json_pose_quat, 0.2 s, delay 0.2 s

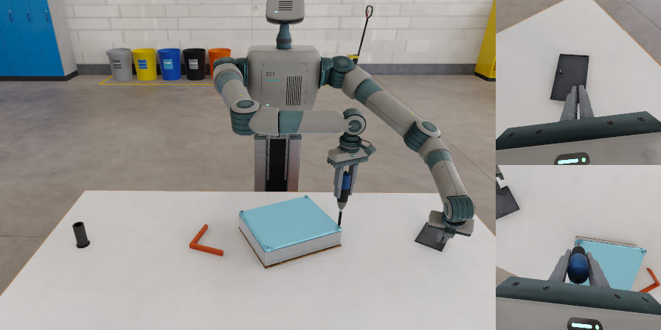R 563 179 229, -1 0 -100, 38 -92 0, 37. L 574 553 39, -50 22 -84, 41 91 -1, 6. Base. Camera 1648 -142 896, -89 0 -46, 0 100 -1
{"right": {"position": [0.563, 0.179, 0.229], "rotation": [0.001, 0.981, 0.195, -0.005], "gripper": 0.037}, "left": {"position": [0.574, 0.553, 0.039], "rotation": [0.277, -0.203, -0.938, -0.056], "gripper": 0.006}, "base": [0.000, 0.000, 0.000]}

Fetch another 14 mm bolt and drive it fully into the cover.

{"right": {"position": [0.562, 0.180, 0.229], "rotation": [0.002, 0.981, 0.195, -0.005], "gripper": 0.001}, "left": {"rotation": [0.276, -0.203, -0.938, -0.056], "gripper": 0.008}, "base": [0.000, 0.000, 0.001]}
